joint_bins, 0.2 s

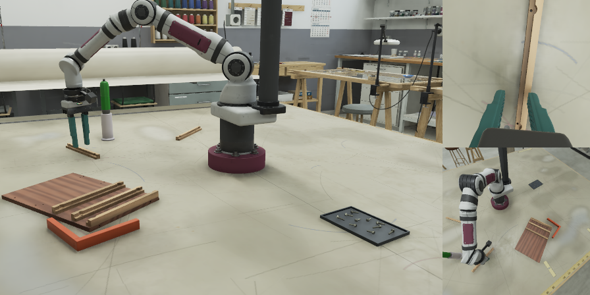R joints 36 56 72 -20 62 19, 398 -302 43, -4 -3 -100, -94 -34 4, 28. Camera 574 1058 379, -43 -87 -26, -90 44 0

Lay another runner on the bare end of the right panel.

131 119 146 140 114 125 90
